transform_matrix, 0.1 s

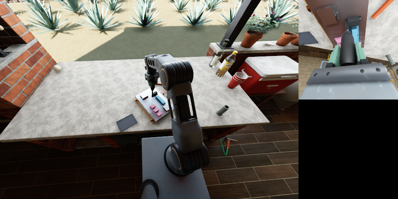R 567 94 204, -15 -9 -98, 53 -85 0, 37. Base. Head -4 54. Camera 12 161 764, 59 -4 -81, -7 -100 0
matrix: 0.835 0.529 -0.151 0.567 0.520 -0.849 -0.094 0.094 -0.177 0.000 -0.984 0.204; gripper: 0.037
base: 0.000 0.000 0.000
head: -0.069 0.943

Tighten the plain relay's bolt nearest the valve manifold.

matrix: 0.836 0.528 -0.149 0.567 0.520 -0.849 -0.093 0.094 -0.176 0.000 -0.984 0.207; gripper: 0.000
head: -0.071 0.943
